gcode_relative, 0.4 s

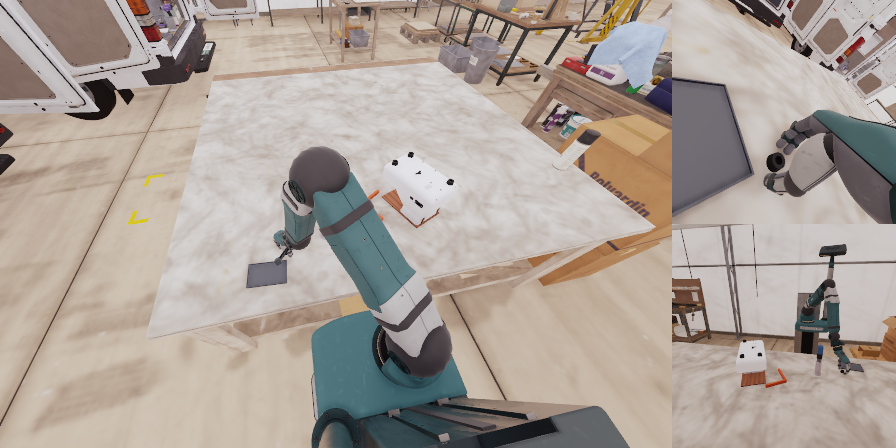R 490 283 17, 0 0 -100, 85 52 0, 40, tips 15 19 124, 24 74 125, 6 74 126. Base. Camera 13 161 800, 59 -10 -80, -17 -99 0

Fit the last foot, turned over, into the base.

G91 G1 X0.2 Y0.1 Z-2.7 A0.0 B0.0 C0.0 S32.2
M100 (thumb) -0.2 5.0 0.0
M100 (index) -0.4 -3.8 -0.3
M100 (middle) 0.0 -5.5 -0.3
